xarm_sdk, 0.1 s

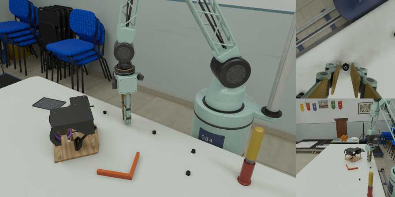R 323 -363 789, 0 1 -100, 65 76 0, 28. Base. Camera 1097 264 1461, -73 -48 -49, -56 83 2
arm.set_servo_cartesian([323.4, -363.5, 788.6, 179.9, -0.4, 139.8])
arm.set_gripper_position(135)
base.move(0.0, 0.0, 0.0)

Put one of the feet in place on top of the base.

arm.set_servo_cartesian([323.4, -363.5, 785.6, 180.0, -0.3, 139.8])
